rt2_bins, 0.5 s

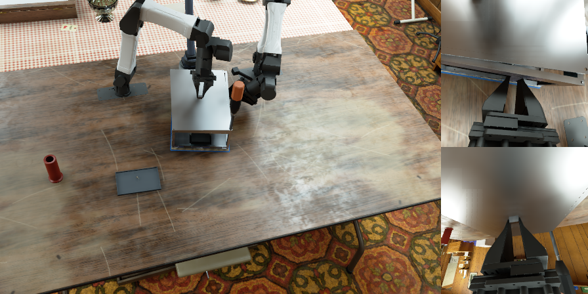R 276 -39 901, 48 -16 -86, 23 97 -5, 17. L 226 84 826, -17 -69 -71, -97 24 0, 16. Camera 1401 -410 2071, -58 25 -78, 29 95 9

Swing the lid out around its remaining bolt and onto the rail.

0 132 120 128 129 129 141 231 128 128 128 128 128 128 236
